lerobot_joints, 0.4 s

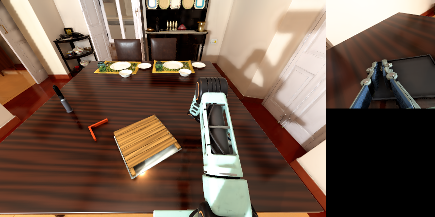R joints 4 63 -3 86 -55 72 -30, 459 -275 27, -40 -77 -50, -89 46 0, 10. Torso joints 305. Base. Camera 4 135 690, 76 -1 -66, -1 -100 0
{"j1.pos": 4.3, "j2.pos": 63.2, "j3.pos": -2.8, "j4.pos": 86.4, "j5.pos": -55.1, "j6.pos": 72.5, "j7.pos": -30.4, "grip.pos": 7, "t1.pos": 304.9, "forward.pos": 0.0, "left.pos": 0.0, "turn_left.pos": 0.0}

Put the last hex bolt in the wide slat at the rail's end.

{"j1.pos": 4.0, "j2.pos": 63.3, "j3.pos": -3.0, "j4.pos": 87.3, "j5.pos": -55.9, "j6.pos": 71.4, "j7.pos": -29.9, "grip.pos": 7, "t1.pos": 304.9, "forward.pos": -0.1, "left.pos": 0.1, "turn_left.pos": 0.0}
